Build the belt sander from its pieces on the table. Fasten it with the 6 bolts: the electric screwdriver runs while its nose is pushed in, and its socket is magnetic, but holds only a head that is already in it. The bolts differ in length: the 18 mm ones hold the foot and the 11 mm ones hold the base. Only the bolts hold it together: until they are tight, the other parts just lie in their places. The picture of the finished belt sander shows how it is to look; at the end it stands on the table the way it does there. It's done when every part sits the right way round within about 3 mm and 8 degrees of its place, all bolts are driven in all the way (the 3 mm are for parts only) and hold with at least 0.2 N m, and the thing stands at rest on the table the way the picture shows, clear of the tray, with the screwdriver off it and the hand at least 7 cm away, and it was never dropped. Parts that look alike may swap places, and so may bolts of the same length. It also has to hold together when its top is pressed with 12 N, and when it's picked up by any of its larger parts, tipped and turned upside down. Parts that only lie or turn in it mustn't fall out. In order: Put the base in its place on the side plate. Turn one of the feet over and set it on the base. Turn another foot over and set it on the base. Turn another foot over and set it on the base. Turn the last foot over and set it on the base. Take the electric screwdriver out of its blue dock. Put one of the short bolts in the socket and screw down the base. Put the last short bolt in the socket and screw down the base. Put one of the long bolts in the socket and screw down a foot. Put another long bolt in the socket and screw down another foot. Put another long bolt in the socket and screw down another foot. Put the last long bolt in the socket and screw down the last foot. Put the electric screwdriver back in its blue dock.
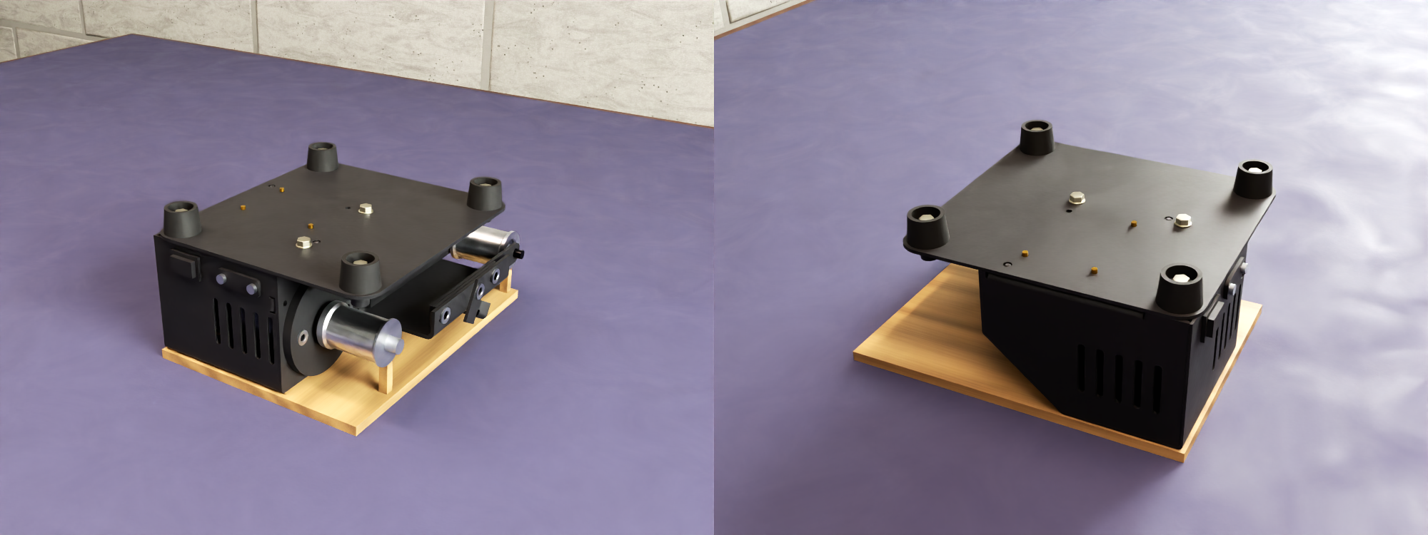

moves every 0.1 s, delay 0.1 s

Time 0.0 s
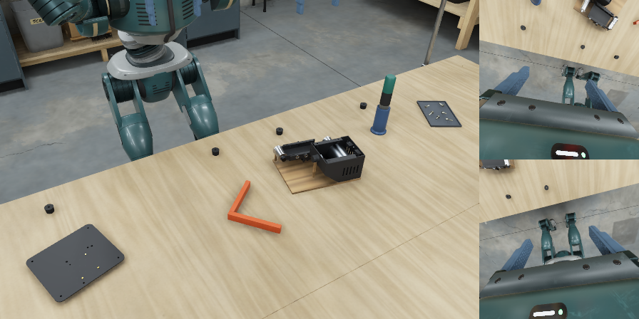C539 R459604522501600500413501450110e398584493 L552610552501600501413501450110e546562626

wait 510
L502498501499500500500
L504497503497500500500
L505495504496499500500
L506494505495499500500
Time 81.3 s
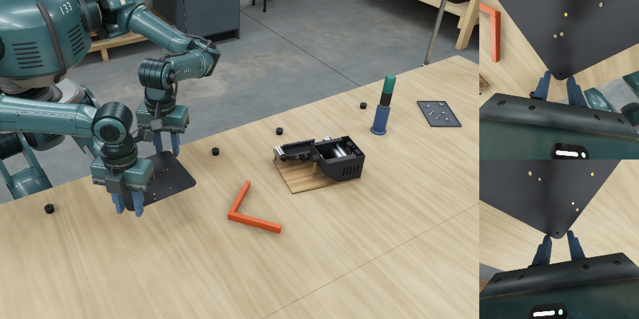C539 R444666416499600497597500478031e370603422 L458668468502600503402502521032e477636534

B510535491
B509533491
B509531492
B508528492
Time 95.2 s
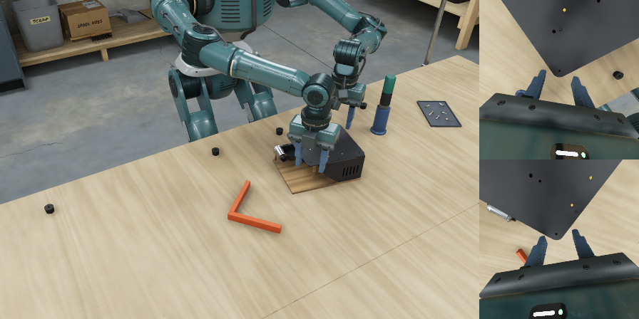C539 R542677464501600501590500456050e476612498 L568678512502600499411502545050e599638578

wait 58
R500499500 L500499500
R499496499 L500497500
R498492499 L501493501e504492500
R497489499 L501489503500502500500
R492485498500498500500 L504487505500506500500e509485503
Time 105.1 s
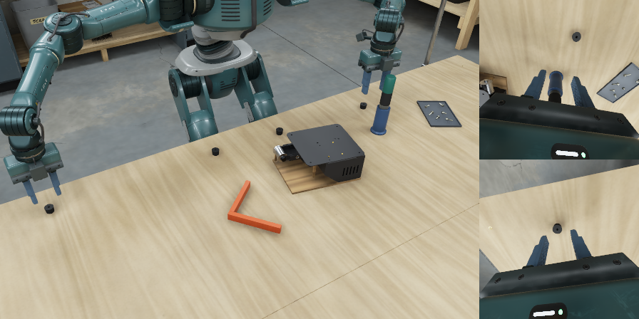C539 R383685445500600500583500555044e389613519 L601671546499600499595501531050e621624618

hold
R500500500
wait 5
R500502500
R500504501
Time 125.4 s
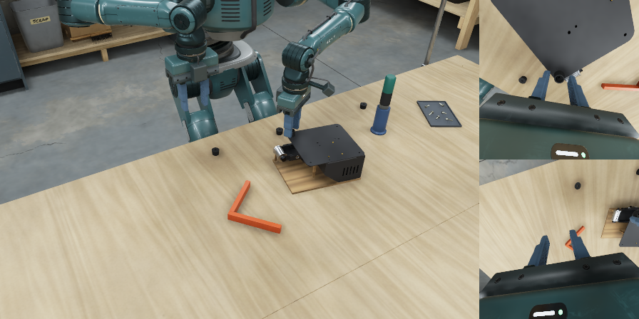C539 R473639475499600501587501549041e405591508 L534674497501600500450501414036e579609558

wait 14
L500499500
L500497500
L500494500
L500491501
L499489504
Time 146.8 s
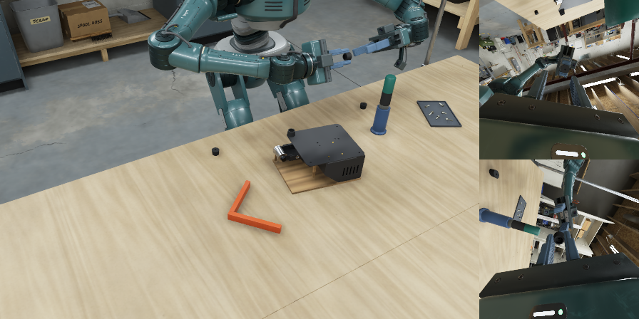C539 R573636528586514549486414550020e453621517 L583637542413515452534449421044e650640641

R505520469487500522500 L508531514509501476500
R505522465486500524500 L510534515511501474500
R504522465486500525500 L511535515511502473500
R503522464485500526500 L511534515511503473500
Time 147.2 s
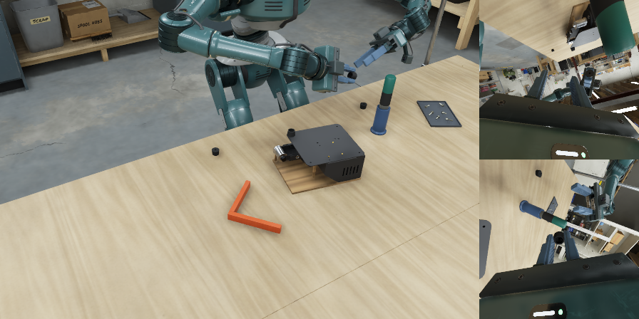C539 R575645514574551544513426565020e463606513 L587652548426552459514451414044e653630642

R502521464484501526500e539466498 L512533516512503473500
R502520464485501525500 L512532517512503473500e502485487
R502520463485500525500 L513532517512504473500
R501520463485500525500 L513531516512504474500
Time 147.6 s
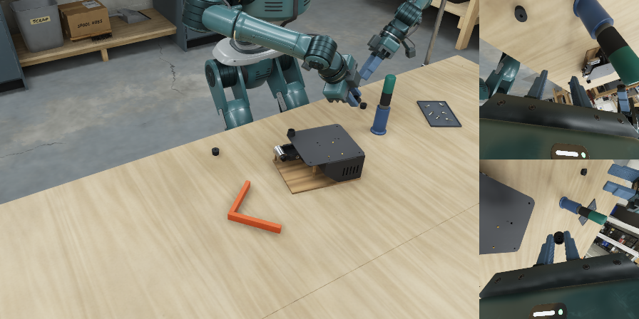C539 R576653498548583528538452579020e482594513 L593666555452584474492466406044e654624637

R501521463485500525500 L513531517513504474500
R501520465486500524500 L513530517513504475500
R501520468487500522500 L513529515512504477500
R501518474489499518500 L511525512510504482500
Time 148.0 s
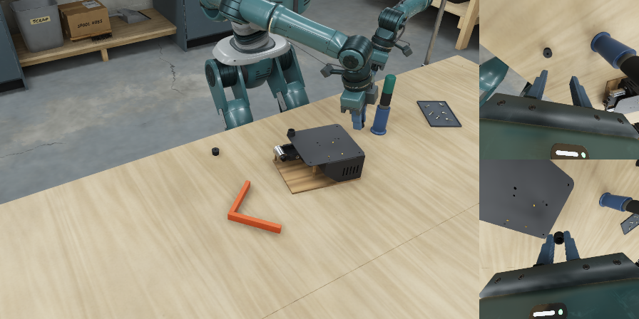C539 R576661483515598509550485585020e505594517 L598680562485599492478489403044e652623627

R501516480492499514500 L508520509507503486500
R501512488495499509500 L505514506505502491500
R501509495497500504500 L502510504503501495500e498499492
R500505498
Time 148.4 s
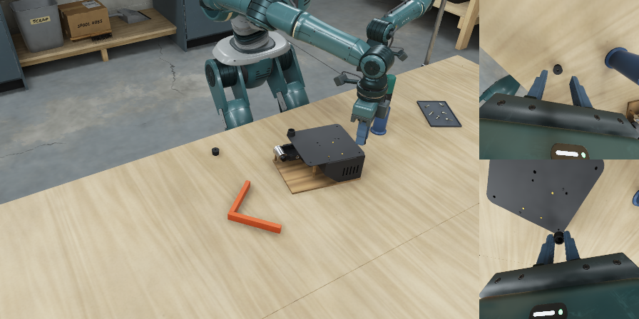C539 R577666477500600500550500586020e516599522 L601687565500600501474501403044e651624622

R500502500500500501500
hold
hold
R500501500
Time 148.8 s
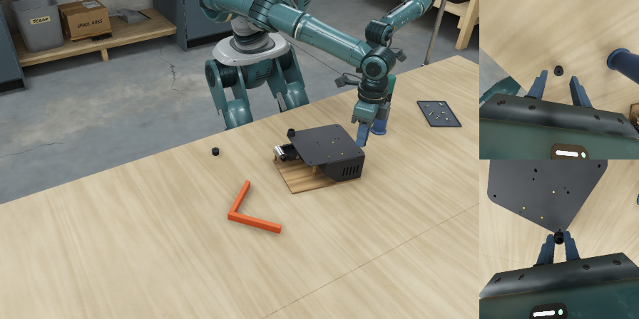C539 R577667477499600500550500586020e517600522 L601687565500600501474501403044e651623622

hold
L500501500
hold
hold
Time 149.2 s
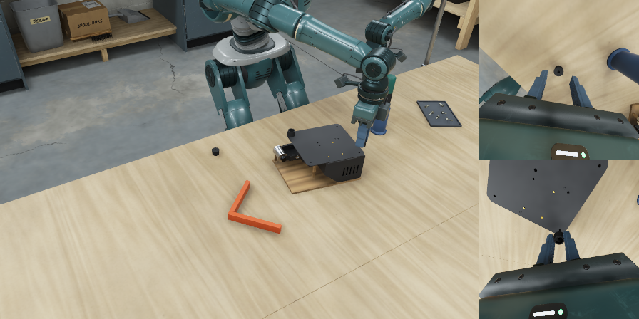C539 R577667477499600500550500586020e517600522 L601687565500600501474501403044e651623622

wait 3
R500501500
R500503500
R500506501
R500508501
R501509501
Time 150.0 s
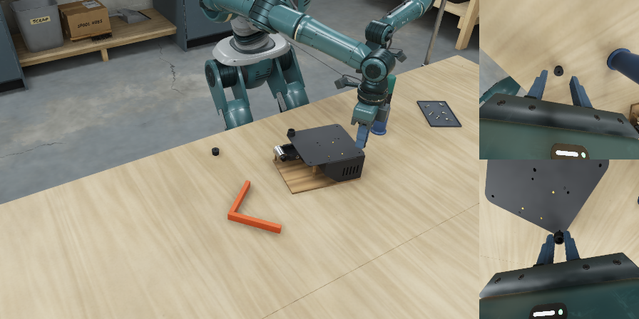C539 R577669477499600500550500586020e517601522 L601687565500600501474501403044e651623622

R501509501
R501508501
R500506500
R500505500
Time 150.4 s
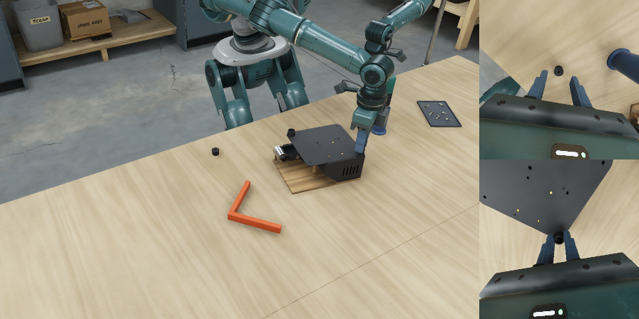C539 R577672477499600500550500586020e518603522 L601687565500600501474501404044e651623622

R500503500500500500516
R500502500
hold
R500500500
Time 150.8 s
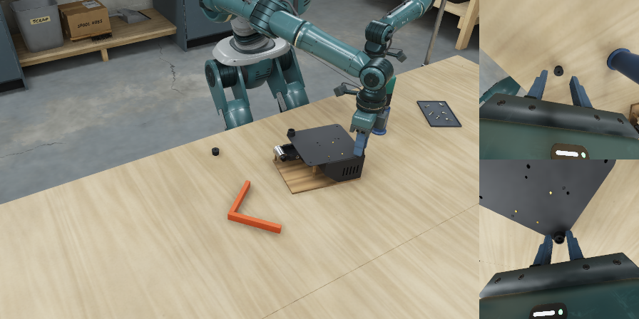C539 R577674477499600501550500586036e518604522 L601687565500600501474501404044e651623622

hold
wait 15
R500499500
R500497500 L500503500
R500494500 L500506500
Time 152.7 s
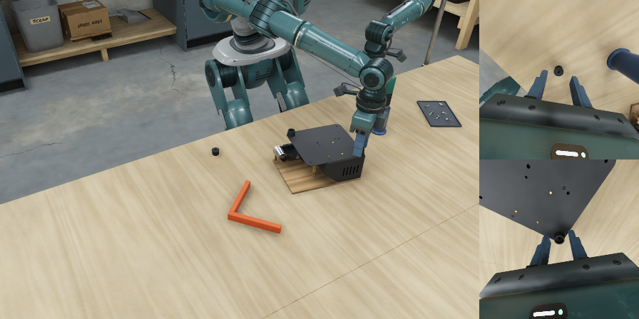C539 R577673477499600500550500586036e518603522 L601687565500600501474501403044e650624622

R500489500 L500510501
R498485501 L501512501
R492484502 L501513501
R483484502 L500512500
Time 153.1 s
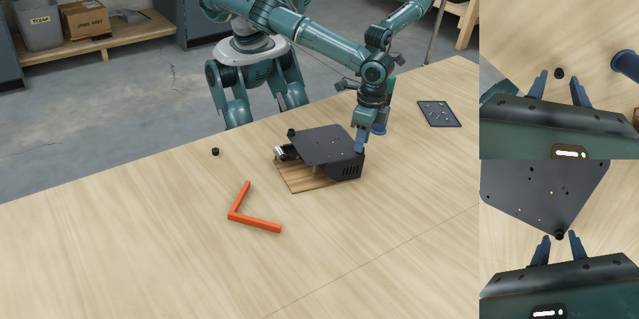C539 R576668478499600500550500586036e515599521 L601692565500600501474501404044e650626622

R472487503 L499509500
R462490505 L500505500501500499460
R455492507500500499500e446482487 L500502500500500499460
R452492507 L500500500500500500460
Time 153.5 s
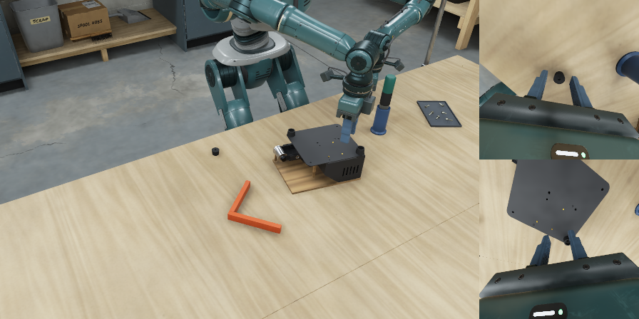C539 R563663480499600500550500586036e496589516 L601695565501600501474501404040e650627621

R451492507 L500500500500500500465
R452493507
R458495506e455501500
R466497505
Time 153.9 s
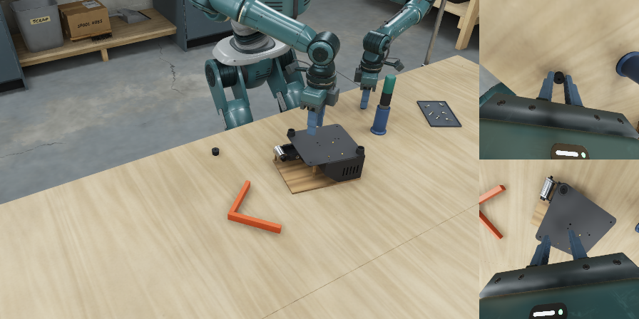C539 R542660483501600500550500586036e474586515 L601695565501600501474501404021e650627621

R477499504
R486499503
hold
hold
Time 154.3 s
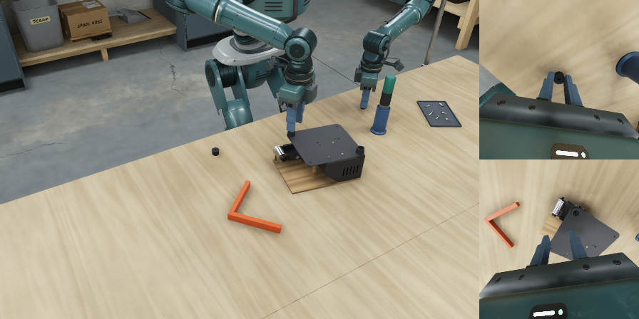C539 R533659484500600500550500586036e467586516 L601695565501600501474501404021e650627621

hold
hold
hold
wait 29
R501499502501500498500 L500498500
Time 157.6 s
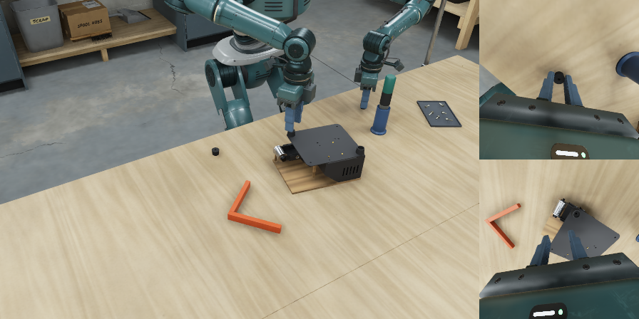C539 R534659484500600500550500586036e467586516 L601695565501600501474501404021e650627621

R503497504502500496504 L500496500
R507495509504500492500 L500490500499499501500
R512494514507500488500 L498485498499499503500
R517492520510499484500 L495480495497499507500
